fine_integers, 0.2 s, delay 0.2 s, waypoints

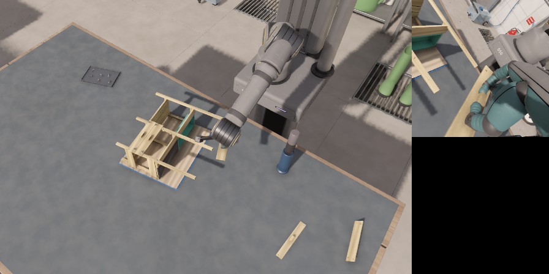R 460 46 195, 0 0 -100, -92 -39 0, 6, tips 14 26 90, 15 53 91, 5 38 53. Base. Camera 1052 377 1138, -49 -33 -81, -58 82 1
45981,4578,19500,26208,-17310,56,624,1447,2641,8997,1505,5287,9083,541,3762,5283,0,0,0

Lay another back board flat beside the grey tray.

45927,4582,19528,26265,-17344,75,0,1503,3133,8784,1579,4885,8922,542,3764,5274,-166,-12069,19
